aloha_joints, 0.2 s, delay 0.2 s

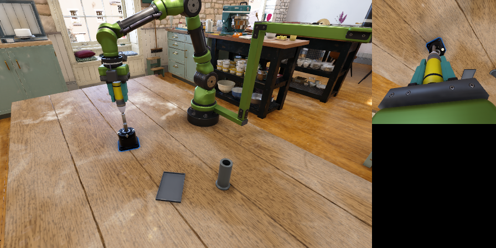R joints 3 14 -6 97 -21 82 -90, 396 -56 202, 0 2 -100, -83 56 1, 34. Camera 601 621 494, -53 -67 -52, -79 61 1
[0.054, 0.252, -0.111, 1.700, -0.365, 1.425, -1.569, 0.36]

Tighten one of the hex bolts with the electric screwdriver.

[0.045, 0.253, -0.109, 1.717, -0.363, 1.388, -1.542, 0.00]
